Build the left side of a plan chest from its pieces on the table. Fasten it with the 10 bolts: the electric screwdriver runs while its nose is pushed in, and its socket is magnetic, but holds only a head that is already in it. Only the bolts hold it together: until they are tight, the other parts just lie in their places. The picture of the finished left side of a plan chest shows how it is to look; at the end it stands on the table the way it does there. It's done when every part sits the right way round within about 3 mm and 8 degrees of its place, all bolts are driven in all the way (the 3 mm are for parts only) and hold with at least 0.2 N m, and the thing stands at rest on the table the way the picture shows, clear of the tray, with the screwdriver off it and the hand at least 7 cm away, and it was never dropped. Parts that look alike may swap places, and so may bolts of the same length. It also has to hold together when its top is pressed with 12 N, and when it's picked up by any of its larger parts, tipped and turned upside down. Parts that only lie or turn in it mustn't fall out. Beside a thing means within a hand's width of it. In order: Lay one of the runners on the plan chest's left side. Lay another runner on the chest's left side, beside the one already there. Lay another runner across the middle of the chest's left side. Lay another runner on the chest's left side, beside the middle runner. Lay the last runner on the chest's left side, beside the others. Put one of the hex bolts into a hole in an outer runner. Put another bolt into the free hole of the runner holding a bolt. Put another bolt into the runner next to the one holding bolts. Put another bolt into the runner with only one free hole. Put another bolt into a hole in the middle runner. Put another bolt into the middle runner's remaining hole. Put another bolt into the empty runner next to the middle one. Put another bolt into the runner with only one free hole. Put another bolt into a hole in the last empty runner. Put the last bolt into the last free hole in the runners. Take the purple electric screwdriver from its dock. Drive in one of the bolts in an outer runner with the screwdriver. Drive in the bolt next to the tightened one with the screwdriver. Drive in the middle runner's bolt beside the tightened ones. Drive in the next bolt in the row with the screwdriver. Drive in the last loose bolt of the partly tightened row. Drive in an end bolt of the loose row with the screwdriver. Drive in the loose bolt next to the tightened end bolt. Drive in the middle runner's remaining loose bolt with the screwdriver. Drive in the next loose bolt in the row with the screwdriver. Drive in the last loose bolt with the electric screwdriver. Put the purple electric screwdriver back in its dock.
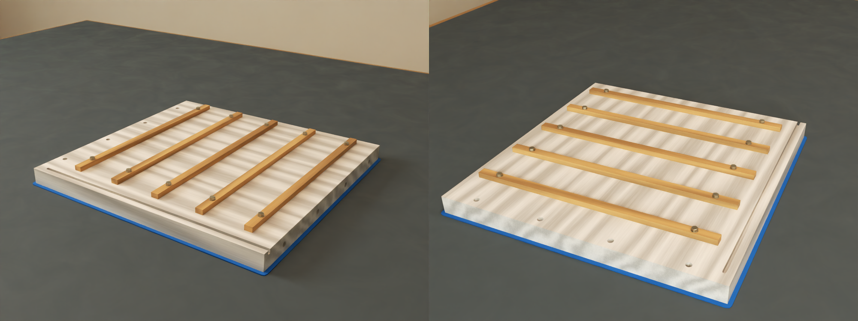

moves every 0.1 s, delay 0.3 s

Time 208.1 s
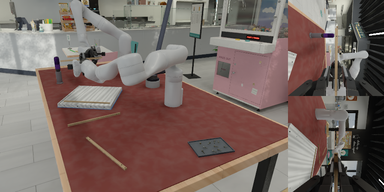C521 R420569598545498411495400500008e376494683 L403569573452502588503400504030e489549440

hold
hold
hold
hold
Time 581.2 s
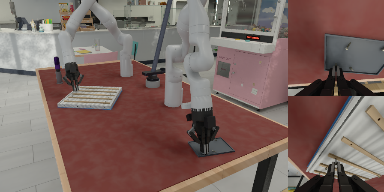C521 R401607553524588459590496544006e411477626 L557621416508596473595501530002e551469468

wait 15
R500500500500500501500
R500501500
R500501500
R500502500
R500503500
R500503500
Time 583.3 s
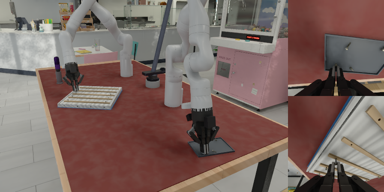C521 R401607553524588459590496544006e412477625 L557621416508596473595501530002e551469468

R500502500
R500502501
R500503501
hold
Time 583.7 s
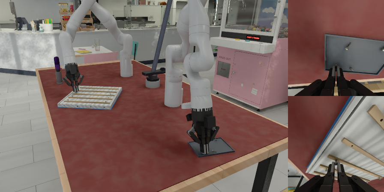C521 R401608553524588459590497544006e411477625 L557621416508596473595501530002e551469468

hold
R500500499
hold
hold
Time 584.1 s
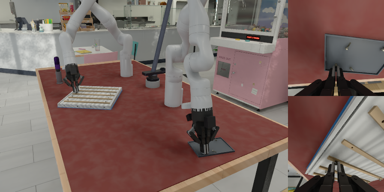C521 R401609553524588459590496544006e411478625 L557621416508596473595501530002e551469468

Re505500496
hold
hold
hold
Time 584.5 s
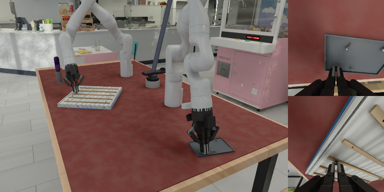C521 R401609553524588459590496544006e411478624 L557621416508596473595501530002e551469468

hold
hold
hold
hold
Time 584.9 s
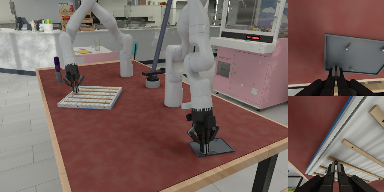C521 R401609553524588459590496544006e412478624 L557621416508596473595501530002e551469468

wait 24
R500500500501500500514 L500499499
R500500500501500500506 L500494498e508497505
R500499500500500500500 L497487501
R500496500 L487482508
R505492497 L476482519502500501500
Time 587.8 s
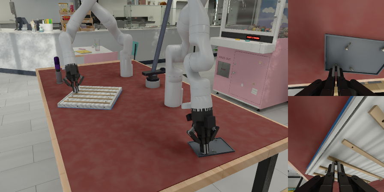C521 R401609553524588460590496544011e412478623 L557620416508596473595501530002e552469468

R513488489 L465484526506499503500
R522486481499500499500 L460488531510499505500
R526485472497500499500 L458491533513499507500
R530485467496500498500 L458492532515499508500
